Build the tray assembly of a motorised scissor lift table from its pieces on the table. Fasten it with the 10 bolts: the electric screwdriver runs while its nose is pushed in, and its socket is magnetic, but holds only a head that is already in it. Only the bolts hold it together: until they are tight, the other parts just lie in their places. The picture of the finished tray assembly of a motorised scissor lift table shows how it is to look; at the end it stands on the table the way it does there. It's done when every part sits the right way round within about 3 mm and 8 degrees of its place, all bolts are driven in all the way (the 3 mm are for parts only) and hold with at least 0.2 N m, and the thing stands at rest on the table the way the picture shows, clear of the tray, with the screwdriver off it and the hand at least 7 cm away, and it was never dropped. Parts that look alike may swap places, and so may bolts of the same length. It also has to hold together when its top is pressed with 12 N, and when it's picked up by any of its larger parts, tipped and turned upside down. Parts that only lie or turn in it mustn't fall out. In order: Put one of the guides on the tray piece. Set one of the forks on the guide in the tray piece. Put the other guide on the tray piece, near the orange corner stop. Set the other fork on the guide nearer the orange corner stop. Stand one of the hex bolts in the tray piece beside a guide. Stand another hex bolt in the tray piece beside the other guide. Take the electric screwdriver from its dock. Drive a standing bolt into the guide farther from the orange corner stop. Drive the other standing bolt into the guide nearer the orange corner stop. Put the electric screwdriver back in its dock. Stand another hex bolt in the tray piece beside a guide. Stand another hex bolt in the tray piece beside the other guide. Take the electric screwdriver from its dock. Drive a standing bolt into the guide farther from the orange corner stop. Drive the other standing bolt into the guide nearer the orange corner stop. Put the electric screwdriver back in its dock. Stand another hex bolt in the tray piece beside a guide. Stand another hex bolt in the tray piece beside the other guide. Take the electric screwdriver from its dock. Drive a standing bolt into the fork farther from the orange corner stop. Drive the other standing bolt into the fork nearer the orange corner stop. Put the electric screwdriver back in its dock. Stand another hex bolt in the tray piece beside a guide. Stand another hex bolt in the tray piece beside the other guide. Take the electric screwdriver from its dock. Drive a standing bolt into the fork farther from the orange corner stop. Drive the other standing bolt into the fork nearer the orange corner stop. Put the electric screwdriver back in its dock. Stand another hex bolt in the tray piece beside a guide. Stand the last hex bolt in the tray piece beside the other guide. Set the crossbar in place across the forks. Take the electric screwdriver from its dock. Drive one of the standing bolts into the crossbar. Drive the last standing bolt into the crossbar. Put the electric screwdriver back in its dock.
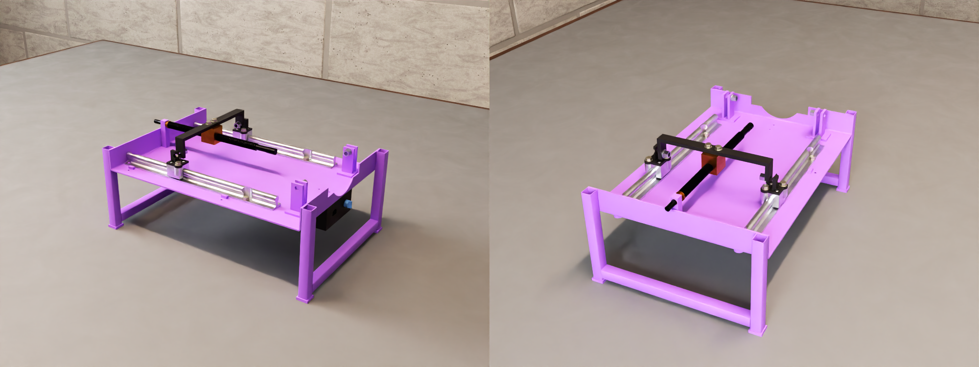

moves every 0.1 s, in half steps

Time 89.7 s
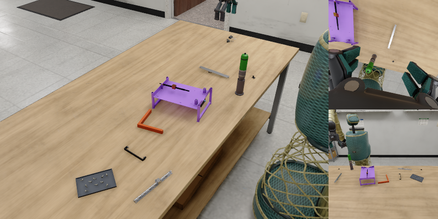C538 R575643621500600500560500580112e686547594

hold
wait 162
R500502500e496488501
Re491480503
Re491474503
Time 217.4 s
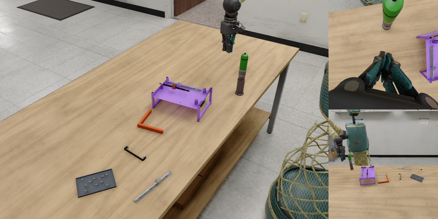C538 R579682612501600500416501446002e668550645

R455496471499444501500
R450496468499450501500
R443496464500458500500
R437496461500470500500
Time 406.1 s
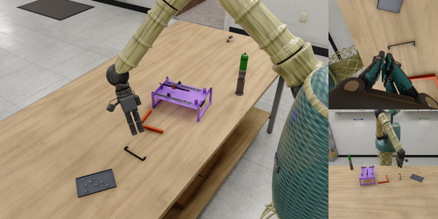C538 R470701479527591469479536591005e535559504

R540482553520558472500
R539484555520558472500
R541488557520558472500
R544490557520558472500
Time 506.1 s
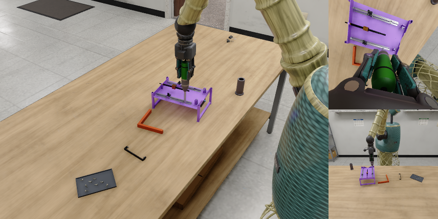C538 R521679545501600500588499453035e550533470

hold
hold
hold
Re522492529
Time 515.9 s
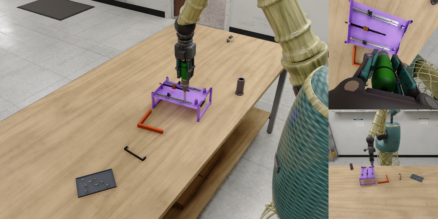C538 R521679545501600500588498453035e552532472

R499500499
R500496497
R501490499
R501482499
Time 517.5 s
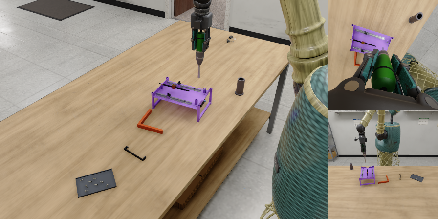C538 R540651562500600499588499453035e572522471

R572486558e498506521
R578490552e481512515
R585492548e491508520
R590496547e491510525
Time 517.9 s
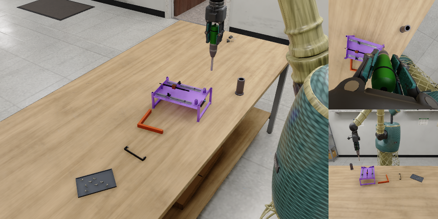C538 R558649574500600499588499453035e572523476

R591502546e497510531
R590508541e491512534
R588514534e496512540
R587518530e503512544
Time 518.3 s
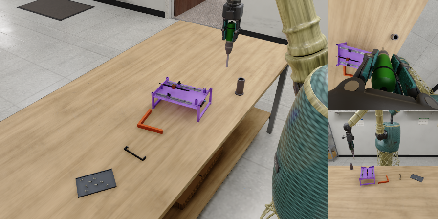C538 R576651582500600499588499453035e572525485

R577524526e494516542
R567530521
R552540517e513512546
R545546512
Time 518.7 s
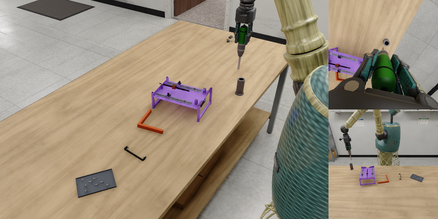C538 R593659588501600499588499453035e574528495

R532546508
R521546505
R510548502
R501548499
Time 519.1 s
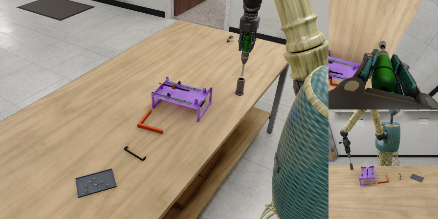C538 R599671590501600499588499453035e577531504

R500548500
R501548501
R503548500
R501546499
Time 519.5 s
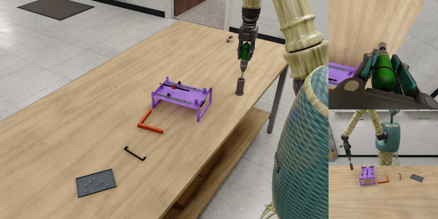C538 R599682590501600499588499453035e578535513

R499540499
R499534499
R500526497
R499520496
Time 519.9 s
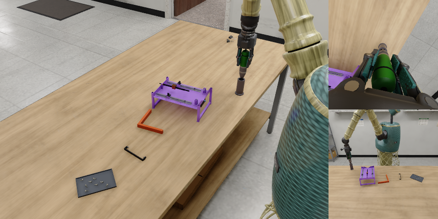C538 R599691590501600499588499453035e579539519

R499512496
R500504497
R500500497
hold
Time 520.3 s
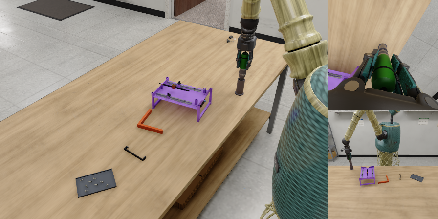C538 R599694590501600499588499453035e579540521

hold
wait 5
R499498499
R499502499
R500504500
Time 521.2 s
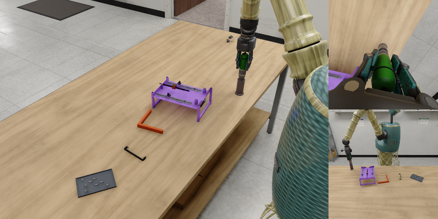C538 R598695590501600499588499453035e579540521

R500504500
R500504500
R500502500
R500496497
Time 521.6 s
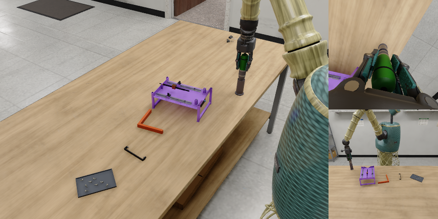C538 R598696590501600499588499453035e579541522

hold
hold
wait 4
R501496499500500500529
R501498499
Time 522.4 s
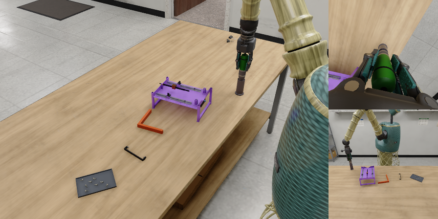C538 R598696590501600500588499453036e580541522

hold
hold
hold
hold
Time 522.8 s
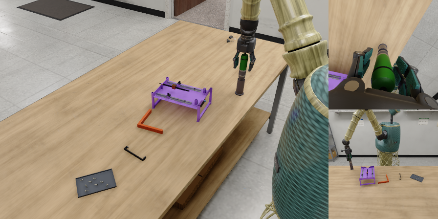C538 R599696590501600500588499453064e580541522

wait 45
R499496499
R499492499
R499484499
R499476499
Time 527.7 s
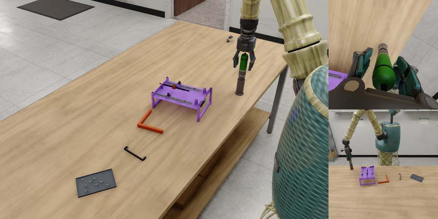C538 R598694590501600500588499453064e579540521

R499468499
R500460500
R501450501
R503442500
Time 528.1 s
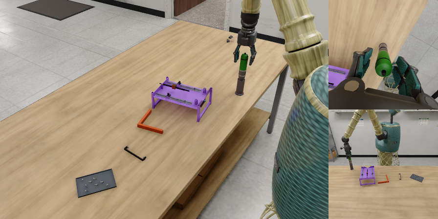C538 R598685590501600500588499453064e578536515

R503438500
R500438497
R494440497500496500500
R487446496500492500503
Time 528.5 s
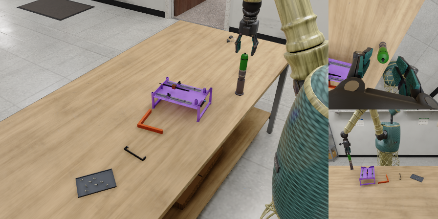C538 R598673590501600500588499453064e578531505

R478458491499488499503
R466466485499480499493
R454476481499470499500
R442484478499464499496
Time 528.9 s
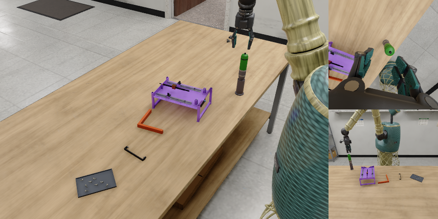C538 R591664587502600500595498468061e577528498

R431494472499456499500
R421502467497448497497
R412510463496442499500
R407518461496440499497
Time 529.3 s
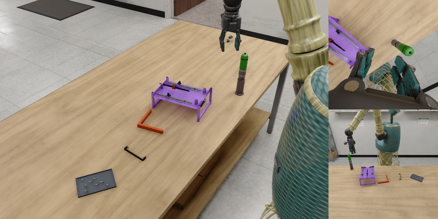C538 R576664582504600499600496501056e576526493

R406520460496440499500
R409520460494440500497
R413518456494440500500e493504501
R417518452494440500497
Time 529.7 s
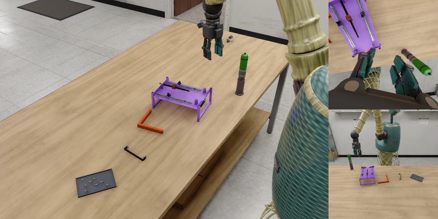C538 R555669573507600498588495546050e573527492

R422518448494440500500
R425516442494440500497
R425518436492440500500
R424520432492442500497
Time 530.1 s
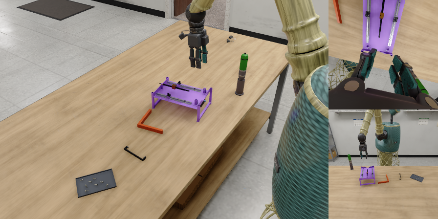C538 R535673560510599497553497585045e571528492

R425522431492440500500
R429522429492440500497
R431522428492440500500
R429520429490442501497
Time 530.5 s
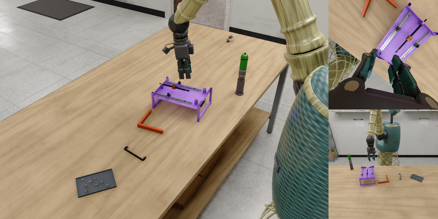C538 R519678544513599496509502600040e568530493

R431518431490442501500
R435518429489440500500
R439520425489440500500
R444522421489442500495
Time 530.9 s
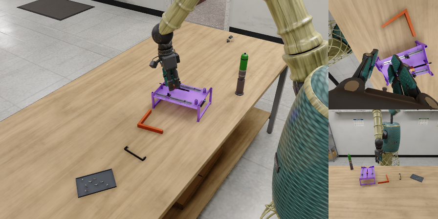C538 R504683528516599495464510593037e563533496

R448524417487442501500e471520511
R452526416487442501500
R456526411487440501500
R462526412487442501495
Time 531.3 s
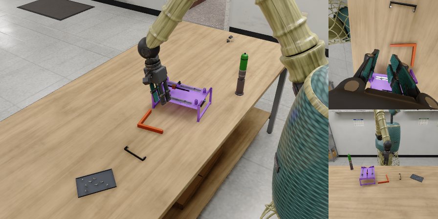C538 R493689510519598494427518566032e556538497

R465528412487442501500
R461530413486440503500
R456530414484442501500
R455532416484444501495
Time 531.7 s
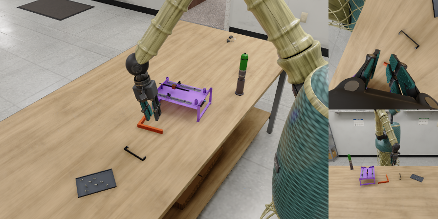C538 R484695490521598494406522524027e547545500

R451536417484442501500
R448538420484442501500
R446536424484442501497
R443536427483442502495
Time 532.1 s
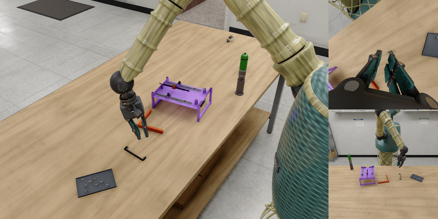C538 R472703472524597493405522478020e534557501

R441536430483442502500
R436538431483442502497
R435536432483444502500
R436534431482444501500
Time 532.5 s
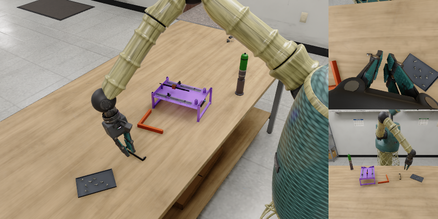C538 R458711457527596492425516436015e521573500

R438534435483446502500
R440536444483450502496
R449538452486458503500
R457540461489464503500
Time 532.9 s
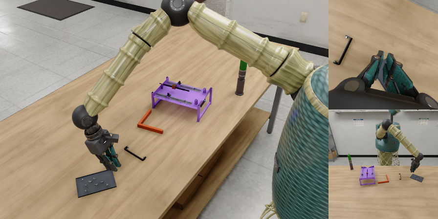C538 R445719444529595491455506411011e510589496

R467536471491474503500
R474532478493482501500
R485528487496488501500
R496526493499494501500
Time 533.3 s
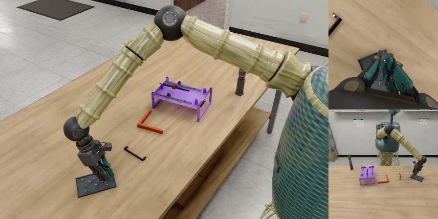C538 R439726439531595491469501405011e504599493

R500518497
R501512501
R501506501
R500502500
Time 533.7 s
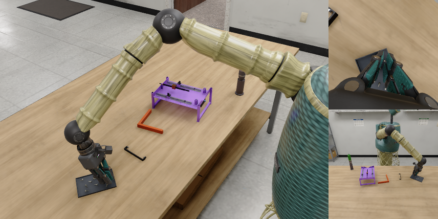C538 R439729439530595491470501405011e504601492

R500500500
hold
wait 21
R500504500
R500508500
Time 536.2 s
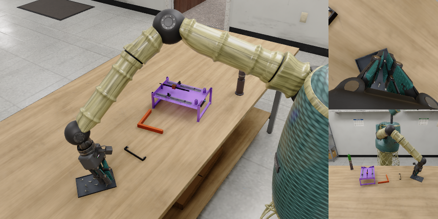C538 R439730439530595491470501405011e503601492

R500512500
R500512500
R501510501
R501508501
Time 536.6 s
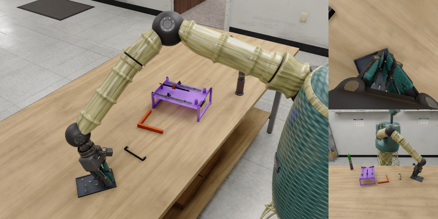C538 R439732439530595491470501405011e503603492

R500500500
hold
hold
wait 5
R501500499500500500489
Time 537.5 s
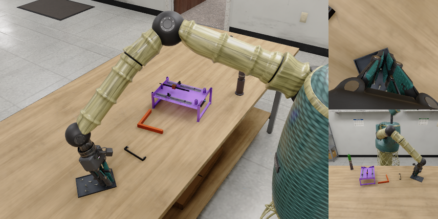C538 R439732439530595491470501405011e503603492

hold
hold
hold
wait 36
R500498500
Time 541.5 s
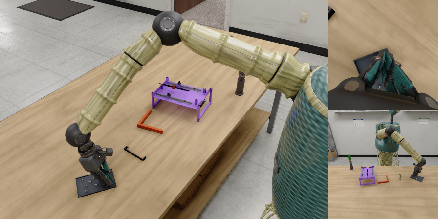C538 R439732439530595491470501405006e503603492

R500494500
R500488500
R504480501
R507472504
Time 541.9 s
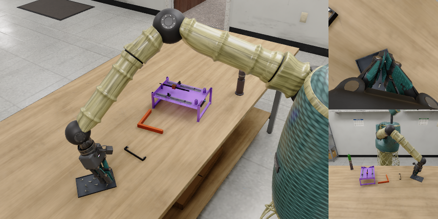C538 R439729440530595491470501405006e504601493

R511466512499500499500
R518460519497502497500
R526454527499502496500
R536450537497502494500
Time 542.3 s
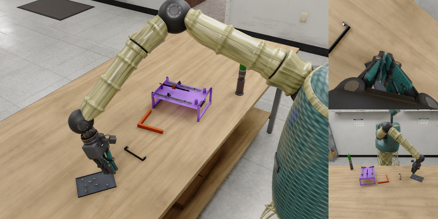C538 R444720445531594490469500405006e508594498

R546446548496502493500
R551448556497502491500
R560452562497502491500
R562456562497502491500
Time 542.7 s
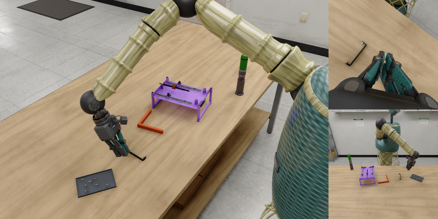C538 R456709457535592486467499406006e519586511

R562456565496502490500
R559458568497502489500
R558462572497504489500
R558468572496504490500
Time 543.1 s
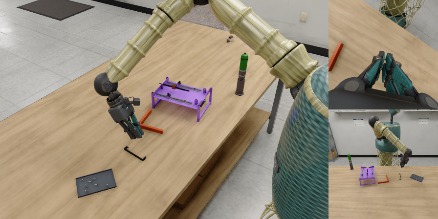C538 R468701470540590483465498406006e532580524

R558472575496502490500
R556476576499502490500
R558478578499502490500
R558478578497502491500
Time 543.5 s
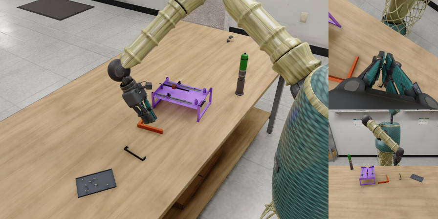C538 R483695489546586479462498407006e547578537

R558480580496502490500
R555484583497502489500
R554486585499502490500e564512549
R555486583499502490500
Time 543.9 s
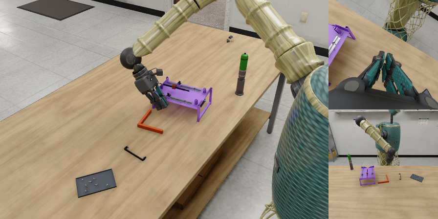C538 R495691507551583476460498408006e562579548

R558490580499502490500
R559494576499502490500
R562498571499502490500
R569500564496502490500
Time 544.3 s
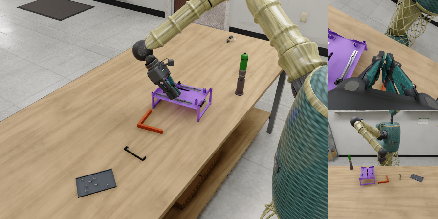C538 R507690521555579473458498409006e576582557

R577504557496502490500
R580508551499502490500
R575514547500500492500
R567520544500500492500
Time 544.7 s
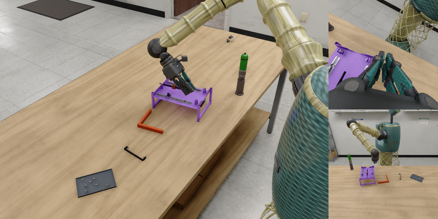C538 R526693534559575470456499410006e592587564

R559524535499500493500
R546528528499500493500
R534528520e520522515
R522526512500500497500
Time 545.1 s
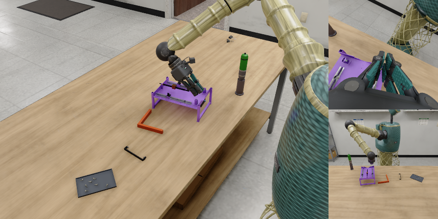C538 R535699540562572469456499410006e600592568

R514522506
R506516503
R501512499
R500508497
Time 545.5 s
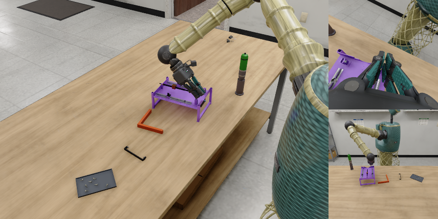C538 R537702540563572469456499410006e600594569

hold
R499498499
hold
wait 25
R499500499
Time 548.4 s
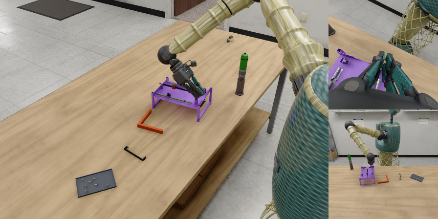C538 R537703540562572469456499410006e600594569

hold
R499504499
R499506499
R501508499
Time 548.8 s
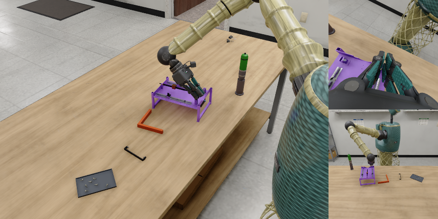C538 R536704540562572469456499410006e599594569

R501508499
R501506499
hold
hold
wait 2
